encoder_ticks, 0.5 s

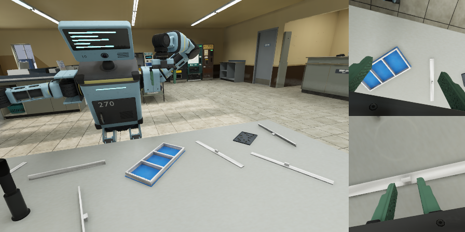R joints 108 82 -89 85 -69 70 -73, 475 -515 53, 12 36 -93, 94 -33 -1, 34. L joints 25 123 41 127 -44 93 -128, 318 291 351, 0 0 -100, 0 100 0, 110. Torso joints 358. Base. Camera 1245 117 474, -92 22 -32, 25 97 -4
3272,2978,1030,3013,1262,2848,1212,34,2330,3445,2514,3495,1544,3105,595,110,358,0,0,2048

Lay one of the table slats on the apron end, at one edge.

3241,2962,1021,3011,1262,2806,1210,34,2330,3445,2514,3495,1544,3105,595,110,358,0,0,2048
